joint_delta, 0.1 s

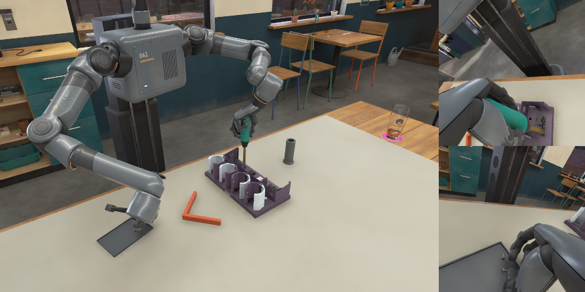R joints 21 60 -39 90 98 -98 -95, 378 -340 16, -26 -14 -95, -56 83 3, 3, tips 18 33 108, 25 60 109, 6 44 75, -13 41 66. L joints 51 62 -54 115 108 -88 -91, 438 140 173, 13 -1 -99, 86 50 11, 28, tips 17 -26 123, 26 -70 125, 6 -70 124, -14 -43 56. Torso joints 682. Base. Camera 1042 -695 731, -57 64 -51, 75 66 -1

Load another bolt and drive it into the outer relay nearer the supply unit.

R496493494487491508487499t500500500i500500500m500500500r500500500 L500501501502500500501485t503474491i501513497m499512496r500501501 B500500500
